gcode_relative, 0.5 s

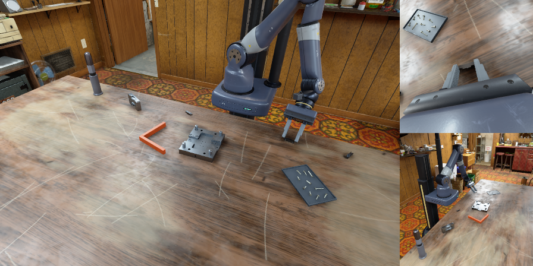R 317 295 777, 69 -12 -71, -18 -98 0, 38. Base. Camera 1108 249 1318, -74 -32 -60, -41 91 2

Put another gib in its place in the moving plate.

G91 G1 X0.6 Y-0.3 Z6.1 A0.0 B0.0 C0.0 S27.4
